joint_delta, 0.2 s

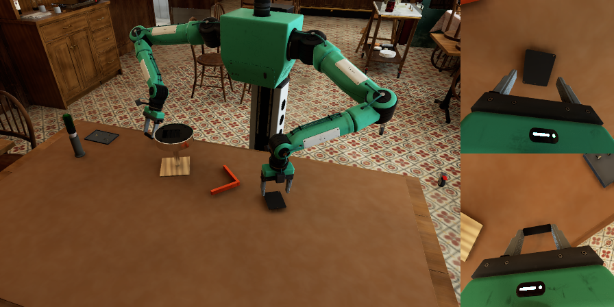R joints 56 78 -95 126 -147 58 -96, 446 -402 60, 41 -11 -91, -27 -96 -1, 59. L joints 67 55 -92 103 72 -73 -92, 538 309 62, 0 0 -100, -61 79 0, 86. Torso joints 677. Base. Camera 1378 573 864, -71 -39 -59, -48 88 0

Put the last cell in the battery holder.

R508506527515544522579490 B500500500
